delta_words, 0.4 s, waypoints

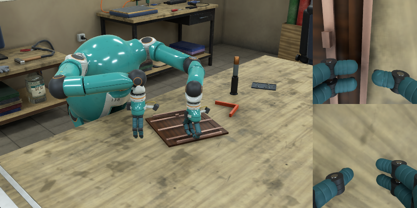R -78 693 1266, 0 100 0, -5 0 -100, 29, tips 0 -24 145, 12 22 147, -12 22 147. L 156 786 1388, 1 100 1, 38 1 -93, 16, tips 0 17 129, 12 -16 130, -12 -16 130. Base. Camera 813, 0 41 91, 100 1 0

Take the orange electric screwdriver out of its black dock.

R right 0 close 1t500500500i500500500m500500500 L right 1 up 45 tipnear 1 tipleft 1 open 6t500503501i500497500m500497501 B500500500
